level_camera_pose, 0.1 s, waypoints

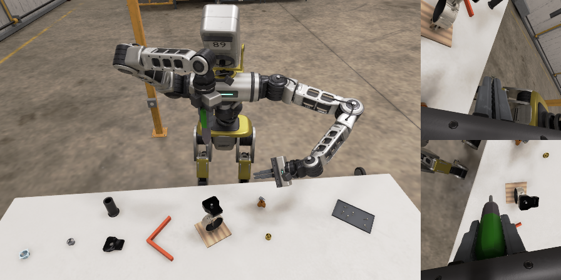R -28 502 677, 0 100 -1, 61 -1 -79, 30. L 163 752 648, -86 46 21, -16 -64 75, 2. Base. Camera 944, -2 65 76, 100 3 0
R493626419500600499561499421030 L541688412414546521484436575002 B500500500

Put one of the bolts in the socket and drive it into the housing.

R493625419499600500560500420001 L535686412411540522495444582000
